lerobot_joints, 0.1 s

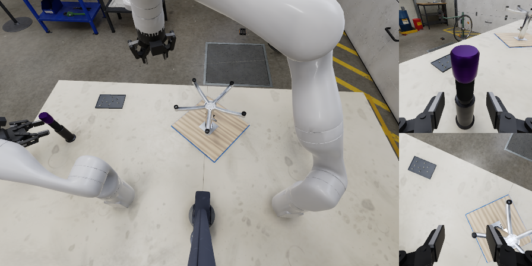R joints 48 35 -30 46 30 87 138, 426 179 1171, 31 15 -94, 43 -90 -1, 58. L joints -87 60 2 80 -44 98 152, 287 695 902, 66 -65 -37, -70 -71 0, 58. Camera -93 4 1570, 51 3 -86, 6 -100 0
{"right_j1.pos": 47.6, "right_j2.pos": 35.2, "right_j3.pos": -29.8, "right_j4.pos": 45.6, "right_j5.pos": 30.5, "right_j6.pos": 87.4, "right_j7.pos": 137.7, "right_grip.pos": 68, "left_j1.pos": -86.8, "left_j2.pos": 59.9, "left_j3.pos": 1.7, "left_j4.pos": 79.9, "left_j5.pos": -44.4, "left_j6.pos": 97.6, "left_j7.pos": 152.0, "left_grip.pos": 68}

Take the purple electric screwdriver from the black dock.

{"right_j1.pos": 47.6, "right_j2.pos": 35.2, "right_j3.pos": -29.8, "right_j4.pos": 45.6, "right_j5.pos": 30.5, "right_j6.pos": 87.4, "right_j7.pos": 137.7, "right_grip.pos": 68, "left_j1.pos": -85.1, "left_j2.pos": 59.5, "left_j3.pos": 1.5, "left_j4.pos": 83.2, "left_j5.pos": -45.4, "left_j6.pos": 94.6, "left_j7.pos": 153.2, "left_grip.pos": 68}
